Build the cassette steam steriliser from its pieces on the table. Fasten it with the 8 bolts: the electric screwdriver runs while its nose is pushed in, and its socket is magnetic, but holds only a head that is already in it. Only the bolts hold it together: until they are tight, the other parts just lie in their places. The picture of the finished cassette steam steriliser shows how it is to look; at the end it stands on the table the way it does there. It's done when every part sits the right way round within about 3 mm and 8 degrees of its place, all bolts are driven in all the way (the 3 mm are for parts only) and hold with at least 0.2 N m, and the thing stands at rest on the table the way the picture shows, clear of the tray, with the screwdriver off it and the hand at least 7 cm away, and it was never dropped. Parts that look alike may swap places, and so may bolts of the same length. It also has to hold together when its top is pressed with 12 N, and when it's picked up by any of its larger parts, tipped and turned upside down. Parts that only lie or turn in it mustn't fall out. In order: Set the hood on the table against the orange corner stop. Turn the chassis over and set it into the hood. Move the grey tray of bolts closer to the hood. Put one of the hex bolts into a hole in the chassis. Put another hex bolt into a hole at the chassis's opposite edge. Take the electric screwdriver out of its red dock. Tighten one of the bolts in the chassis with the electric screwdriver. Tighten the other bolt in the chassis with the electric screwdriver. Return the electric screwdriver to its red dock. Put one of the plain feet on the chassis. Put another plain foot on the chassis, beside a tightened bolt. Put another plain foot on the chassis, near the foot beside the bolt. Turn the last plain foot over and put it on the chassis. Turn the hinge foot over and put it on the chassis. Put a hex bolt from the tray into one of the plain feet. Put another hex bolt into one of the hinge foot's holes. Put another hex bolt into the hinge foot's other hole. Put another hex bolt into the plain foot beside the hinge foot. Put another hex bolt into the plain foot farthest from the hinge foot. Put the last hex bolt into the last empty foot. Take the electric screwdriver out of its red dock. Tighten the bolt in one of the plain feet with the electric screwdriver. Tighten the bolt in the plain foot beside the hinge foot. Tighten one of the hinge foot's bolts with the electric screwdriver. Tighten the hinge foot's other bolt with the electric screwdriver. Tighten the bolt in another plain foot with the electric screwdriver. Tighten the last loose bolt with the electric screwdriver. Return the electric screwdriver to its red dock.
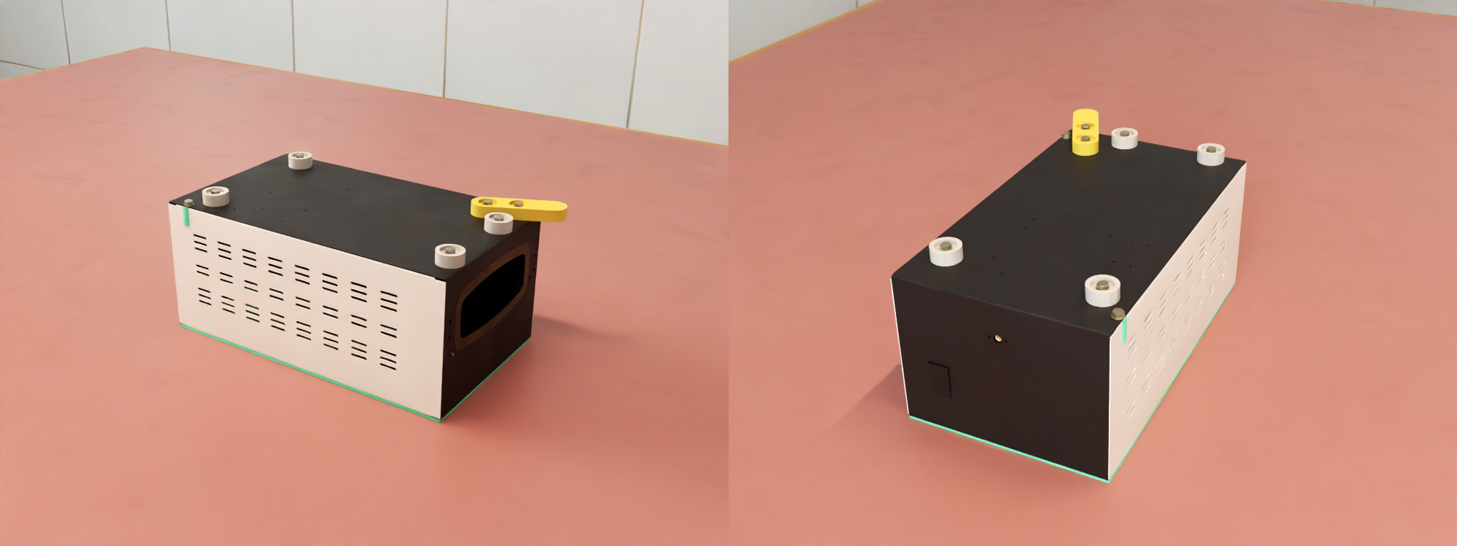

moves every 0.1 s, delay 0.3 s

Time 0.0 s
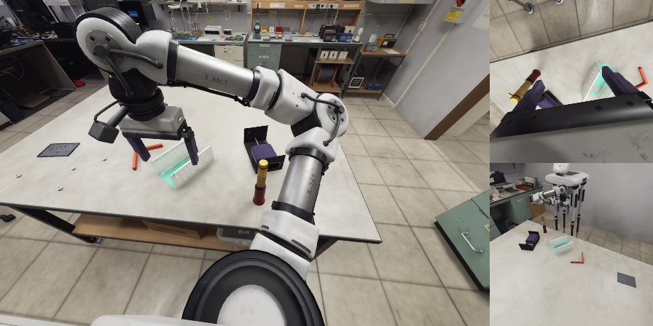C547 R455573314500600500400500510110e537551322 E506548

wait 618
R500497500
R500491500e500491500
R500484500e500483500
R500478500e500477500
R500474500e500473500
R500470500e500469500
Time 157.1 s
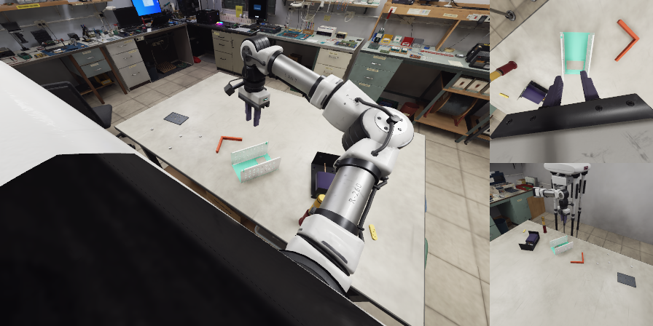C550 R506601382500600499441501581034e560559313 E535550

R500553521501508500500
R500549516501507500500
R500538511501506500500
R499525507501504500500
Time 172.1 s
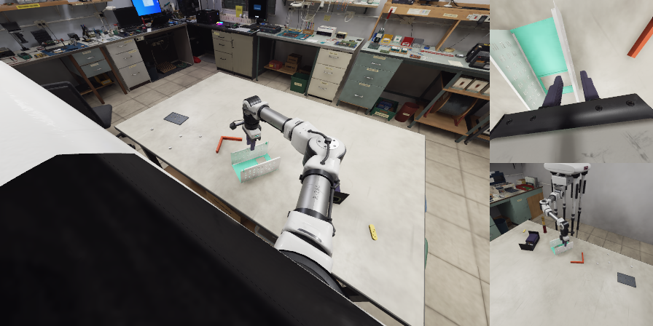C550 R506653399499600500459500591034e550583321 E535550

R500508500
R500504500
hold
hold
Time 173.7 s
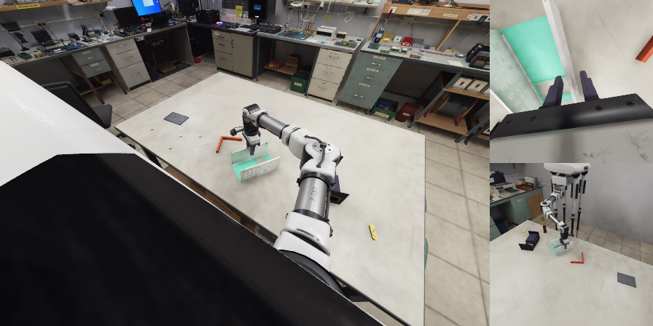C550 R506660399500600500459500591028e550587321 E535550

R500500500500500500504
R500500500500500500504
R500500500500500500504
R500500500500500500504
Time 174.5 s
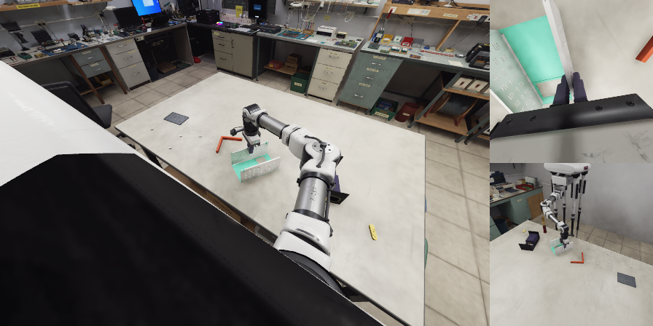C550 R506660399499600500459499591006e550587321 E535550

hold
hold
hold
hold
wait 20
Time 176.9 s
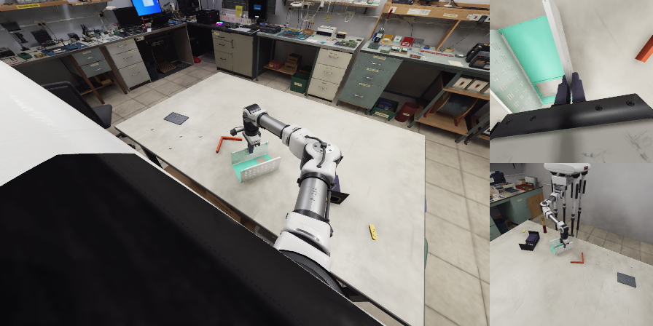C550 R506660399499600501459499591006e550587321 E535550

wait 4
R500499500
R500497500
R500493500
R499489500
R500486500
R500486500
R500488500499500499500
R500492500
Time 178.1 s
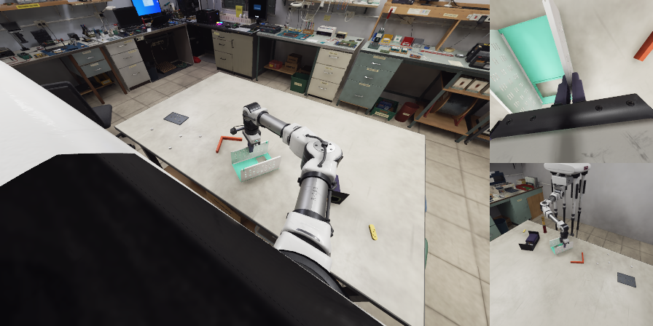C550 R506657399499600501459499591006e550585321 E535550

R500496500
hold
hold
hold
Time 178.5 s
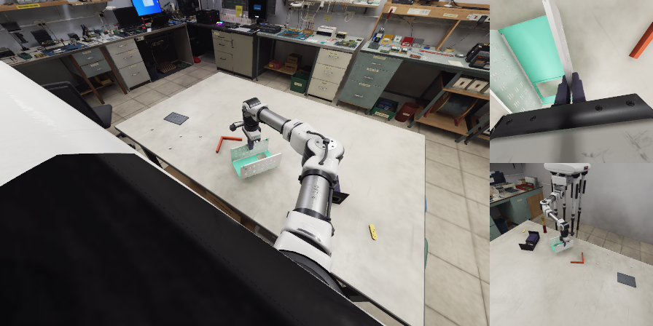C550 R506653399500600500459500591006e550583321 E535550

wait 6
B507500500
B522499500
B537498500
B544498499
B541499499
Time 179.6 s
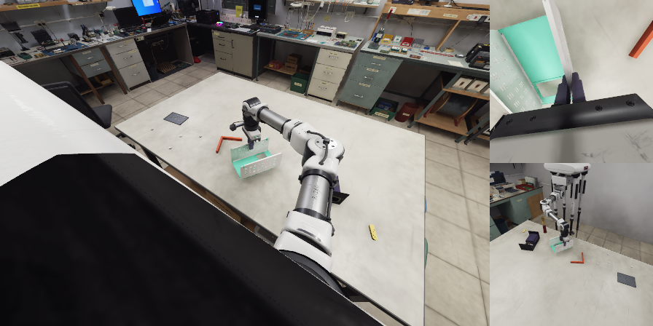C550 R506652400500600500459500591006e552583324 E535550

B528499500
hold
hold
hold
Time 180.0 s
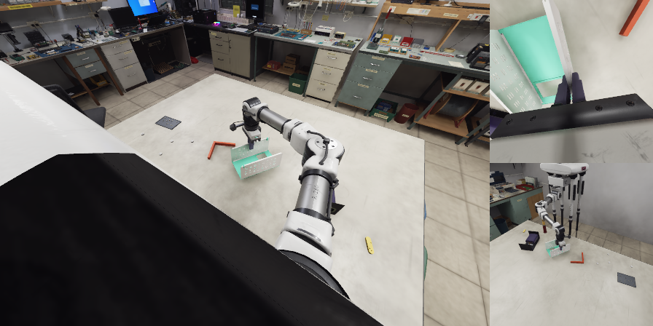C550 R506653399500600500459500591006e550583322 E535550

hold
hold
hold
R500498499
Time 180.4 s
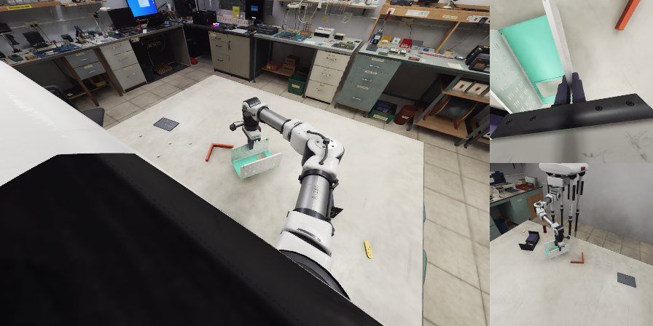C550 R506652400500600500459500591006e550583322 E535550

hold
hold
hold
hold
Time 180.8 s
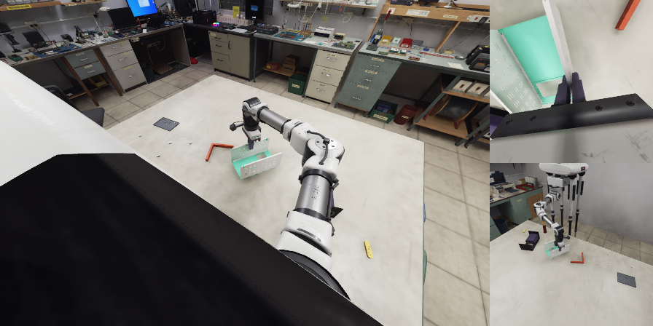C550 R506652399500600500459500591006e550583321 E535550

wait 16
R497498499
R492496498500499500500
R483494496500498500500
R473492494500496500500
R463491492499495500500
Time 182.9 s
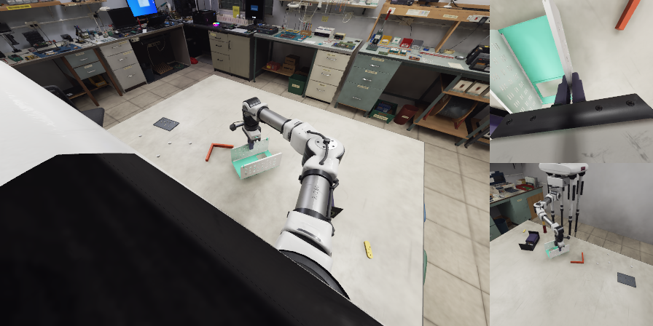C550 R505652399500600500459500591006e550582321 E535550

R456493490499495500500
R452497488500495500500
R451501488500494500500
R454505489500494500500
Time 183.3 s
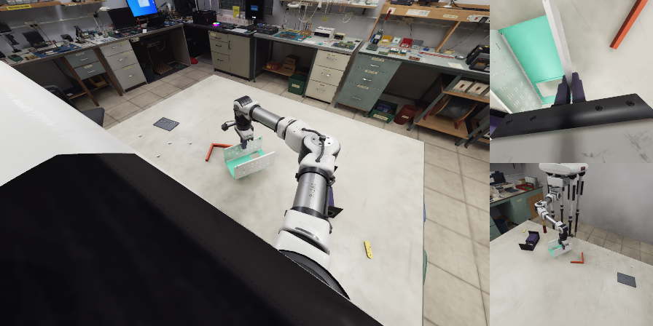C550 R492649396500600500454500589006e544581324 E535550

R459509490500495500500
R468511493500496500500
R479511495500497500500
R490509497
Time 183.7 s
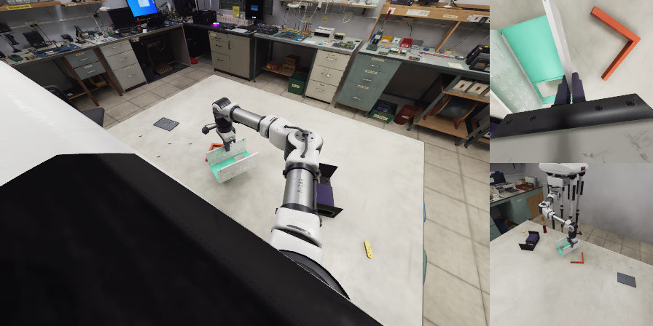C550 R472650391500600501447499585006e534582328 E535550

R497507499
R499504500
hold
hold
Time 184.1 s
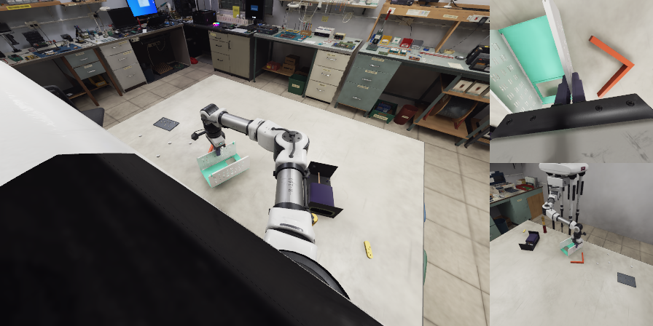C550 R464655390500600501444499583006e530584329 E535550

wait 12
R500500500
R501502500
R501503500
R500504500
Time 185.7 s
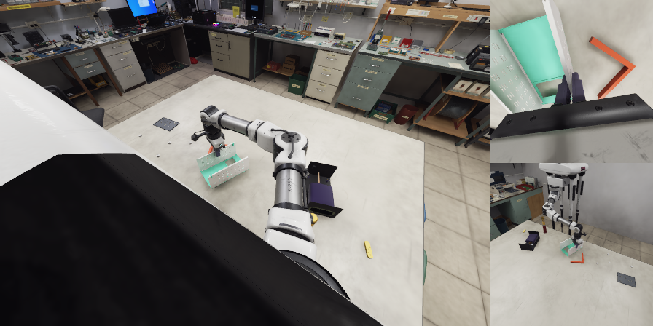C550 R464656390499600501444499583006e530584329 E535550

R500504500
R500504499
R501504499
R501504500
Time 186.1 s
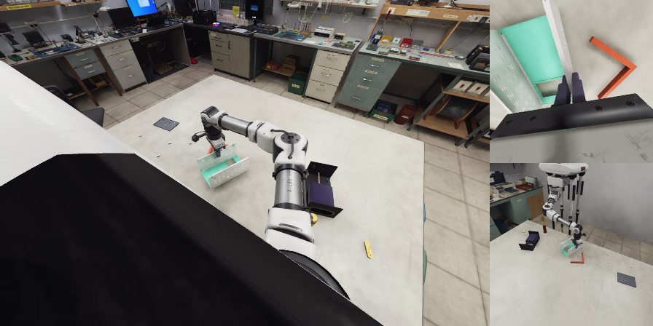C550 R464658390499600501444499583006e530585329 E535550

R500504500
R500503500
R500499500
hold
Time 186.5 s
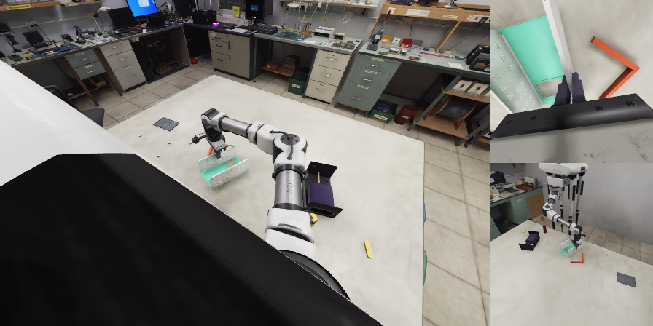C550 R464660390499600501444499583006e530586328 E535550

hold
R500499499
hold
hold
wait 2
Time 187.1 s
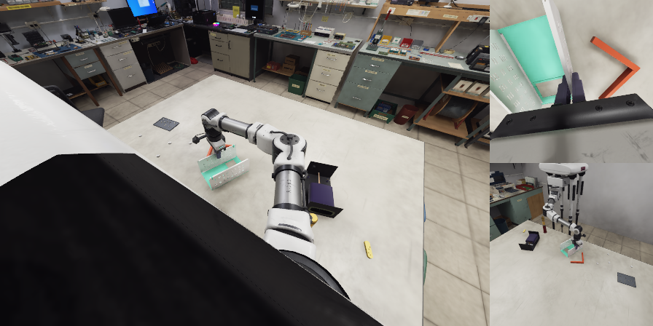C550 R464660390499600501444499583006e530586328 E535550

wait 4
R500500500500500500528
hold
R500500499
hold
hold
hold
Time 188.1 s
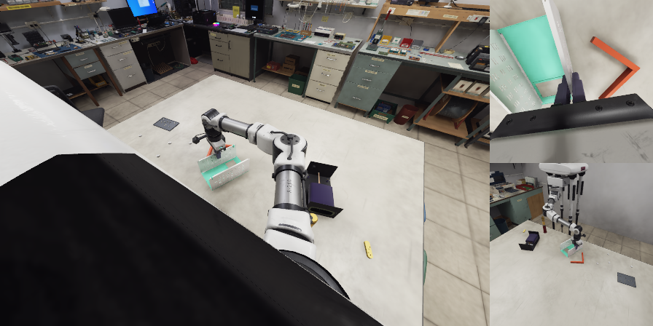C550 R464660390499600501444499583020e530586328 E535550

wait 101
R500499500
R500496500
R500491500
R500484500
R501477500
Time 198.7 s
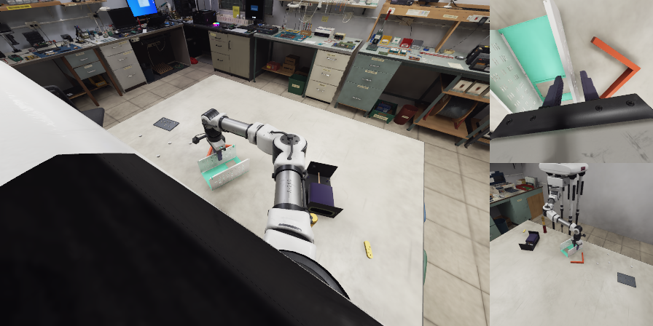C550 R464659390499600501444499583034e530586328 E535550

R507474497500498500500
R516474493500497500540
R529479488499495500540
R540484483499493500540
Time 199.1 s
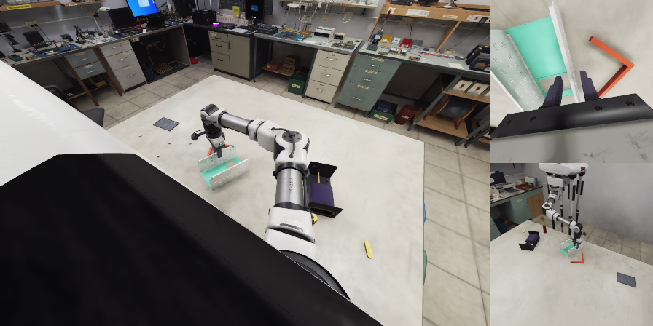C550 R465652389499600501444499583034e532581328 E535550

R548489480500492500540
R552492477500491500540
R554494476499490500540
R554496476499490500540
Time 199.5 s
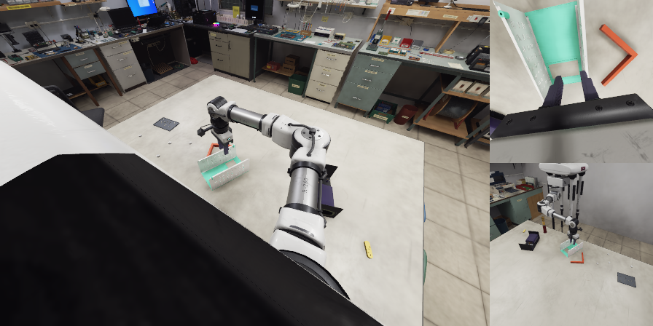C550 R478643384499600501437499577045e549577322 E535550

R555498477499490500529
R555499477499491499500
R555499477500491499500
R555499476500491500500e535501459
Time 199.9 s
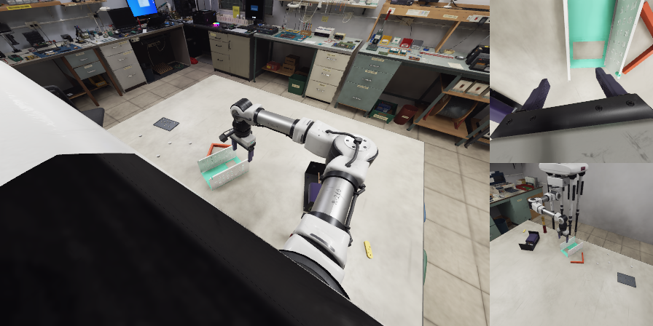C550 R501641374499600501426499567103e569574309 E535550

R555500477499490500500
R554501477499490500500
R554502477499491499500
R555501477500491499500
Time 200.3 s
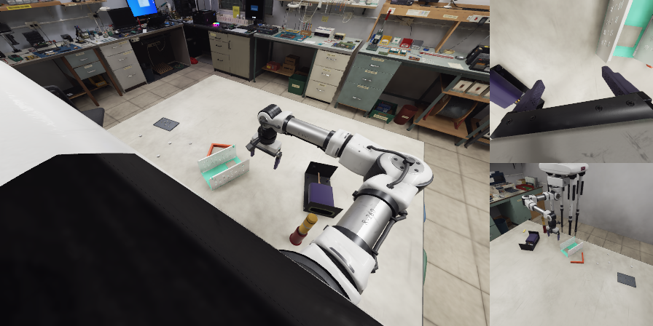C550 R528642363499600501416499555110e584576291 E535550

R555502477500491500500
R555503476499491500500e515503457
R554505476499491500500
R553505478500491499500
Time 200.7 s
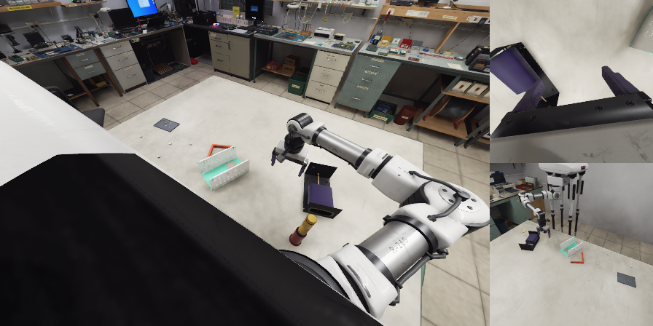C550 R549643354500600501410500544110e594575272 E535550

R549505480500491499500
R541506482500493500500
R529506488500495500500
R517504493500497499500
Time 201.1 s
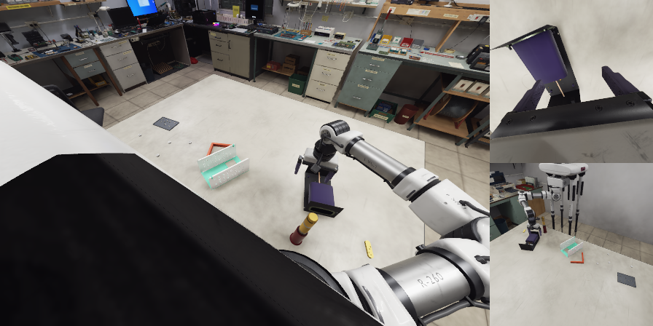C550 R572642344500600501405500531110e598574256 E535550

R508502497
R502500499
hold
hold
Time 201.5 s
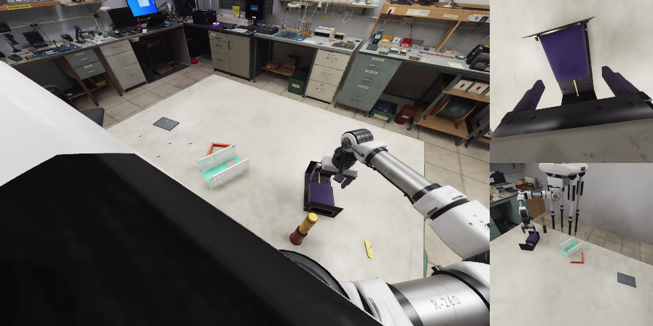C550 R583644339500600501403500525110e599574251 E535550

R500500500
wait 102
R500501500
R500504500499500501500
R501508499
R501515499499499501500
R500521499
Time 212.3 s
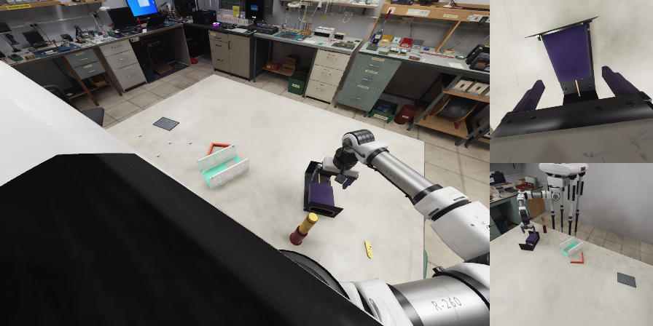C550 R583644339501600500403500525110e599575251 E535550

R499524499500500501500
R500525499500500501500
R500526499
R500526500
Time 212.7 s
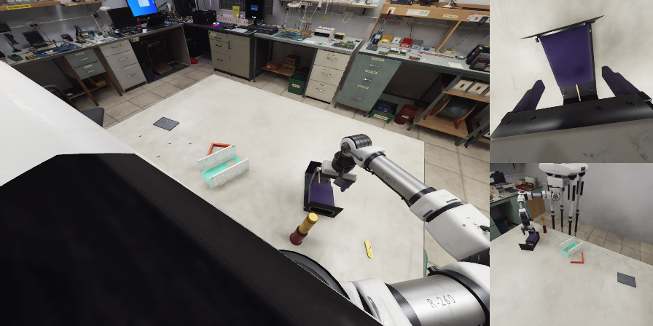C550 R584652339499600499403499524110e599579251 E535550

R499523500
R499519500
R500513500
R500508499
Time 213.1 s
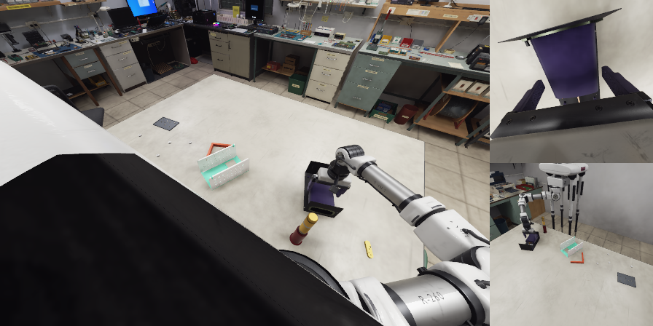C550 R583663338498600499403498524110e599584252 E535550

hold
R500501500
hold
hold
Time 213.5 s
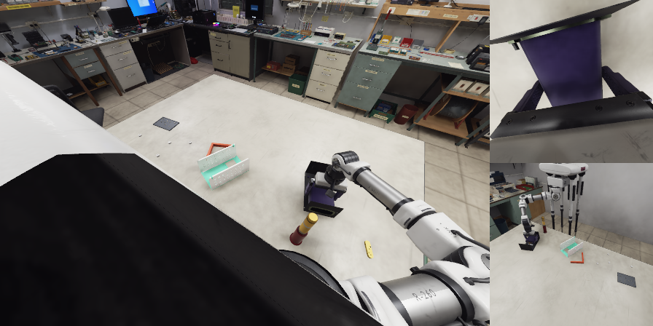C550 R583668338498600499403498524110e598586253 E535550

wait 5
R500500500500500500460
R500500500500500500460
R500500500500500500460
hold
R500500500500500500490
R500500500500500500490
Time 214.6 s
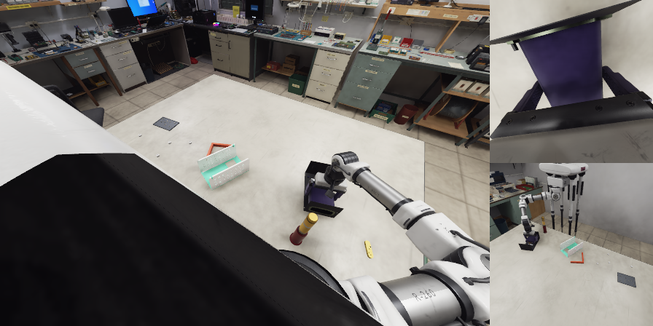C550 R583668338498600499403499524100e598586253 E535550

R500500500500500500490
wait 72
R500498500
R500495500
R500490500
R500485500500501501500
R500481500499502502500
R499480501499504504500
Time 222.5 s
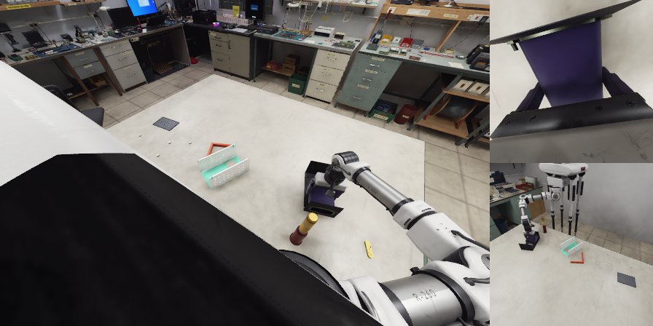C550 R583666338498600499403499524100e598585252 E535550

R498481502498508508500e500502499
R497482501497511512500
R496482503497513515500
R496482504496515516500
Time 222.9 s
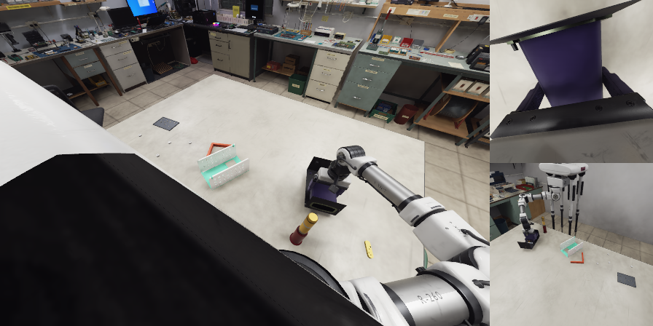C550 R583659339491600497405493531100e599584252 E535550

R496482505496516516500
R496482506496516516500
R496482507496515516500
R496482507496515517500
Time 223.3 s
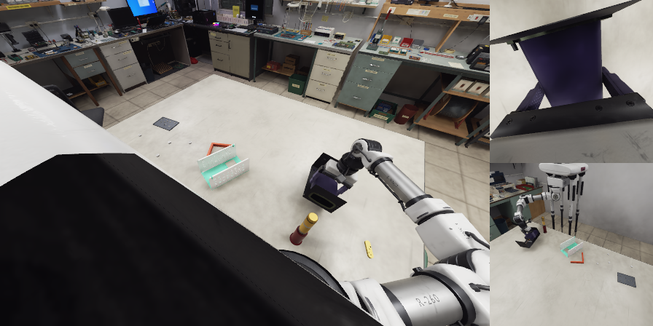C550 R581652340468595497418474551100e598587252 E535550

R496482508496516517500
R497482509497516516500
R497482510497515516500
R497483511496515517500
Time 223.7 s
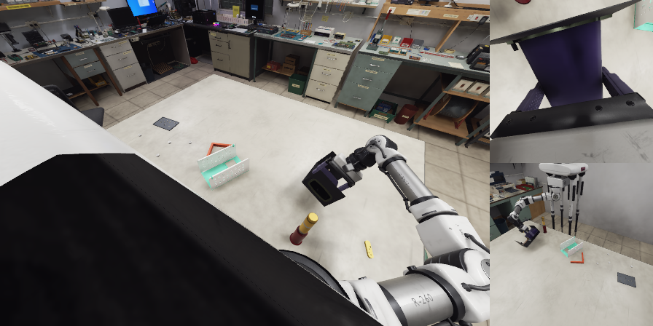C550 R579645343445584501441460570100e598590253 E535550

R497484513496516517500
R497484514496516517500
R498485514496515516500
R498486515497515516500
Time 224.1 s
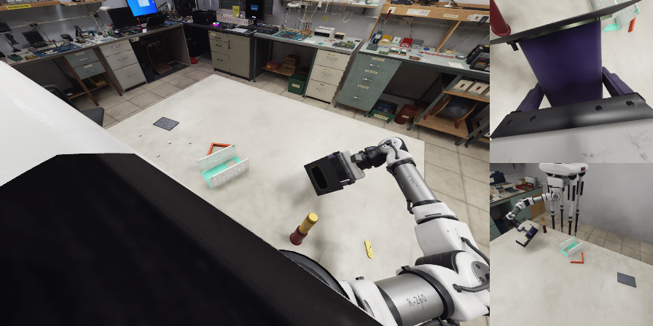C550 R578638348428568512470453583100e597595254 E535550

R498487516497516517500
R499488517497516517500
R499489518496516517500
R499492518496515517500
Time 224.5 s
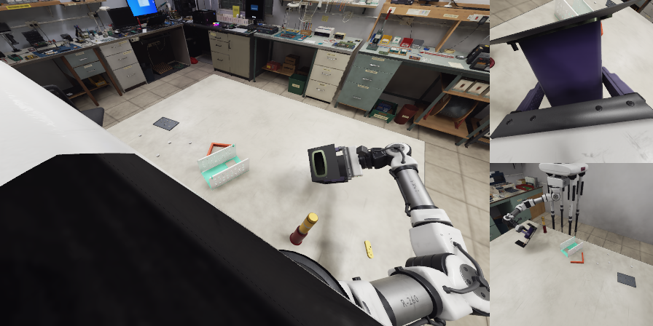C550 R577632355418550527502455589100e595601254 E535550

R500493518497515517500
R501495519497516516500e494515495
R501498519496516516500
R501500518496516517500
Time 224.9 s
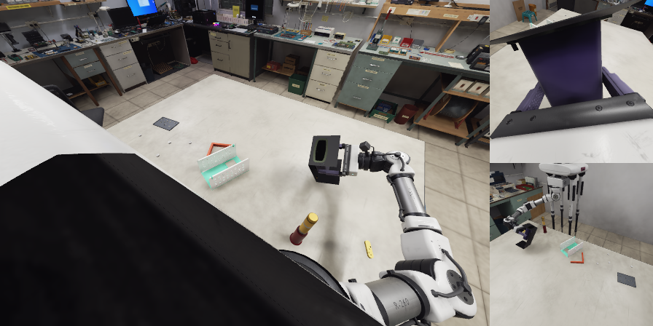C550 R577629363416531544533465588100e593607253 E535550

R501502517497516517500
R501504516497515516500
R501507513497514515500
R501509510498512512500
